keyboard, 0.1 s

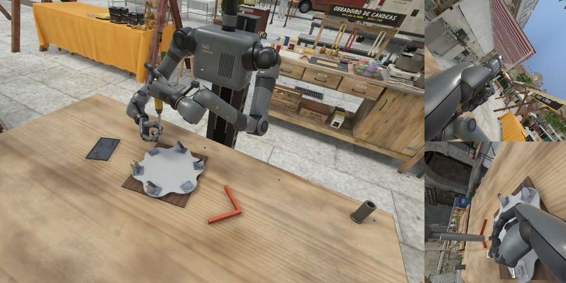R -162 560 709, 95 -10 -31, -23 45 -86, 0, tips 18 40 107, 24 53 108, 6 44 68, -13 42 61. L -178 319 769, -30 -16 94, 93 16 32, 0, tips 70 -93 79, 24 -39 73, 6 -38 71, -13 -35 67. Camera 690, 7 63 77, 99 -11 0

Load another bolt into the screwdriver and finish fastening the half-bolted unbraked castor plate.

R> r2 e3
